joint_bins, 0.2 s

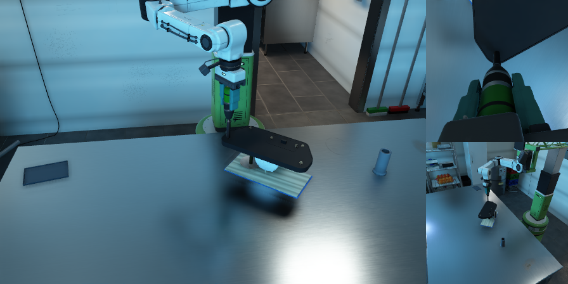R joints 84 86 -97 120 -96 86 97, 654 -148 268, 0 1 -100, 87 49 0, 36. Torso joints 509. Base. Camera 1739 -353 844, -83 12 -55, 14 99 0

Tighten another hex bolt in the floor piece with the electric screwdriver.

127 128 127 128 127 128 129 0 128 128 128 128
